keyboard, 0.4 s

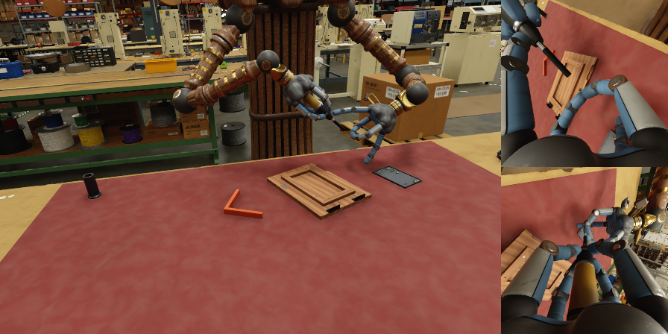R 261 347 1144, 73 68 -5, 43 -51 -75, 24, tips 0 -22 178, 24 -3 178, 3 22 178, -20 3 178. L 376 456 1134, -83 55 -7, -3 8 100, 0, tips 0 7 162, 124 0 173, 0 -8 162, -124 0 173. Base. Camera 589, -2 44 90, 100 5 0

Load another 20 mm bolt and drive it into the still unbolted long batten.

R> x15 ring 1 -1 0 L> a4 r3 q1 index 2 0 -1 middle -1 -1 1
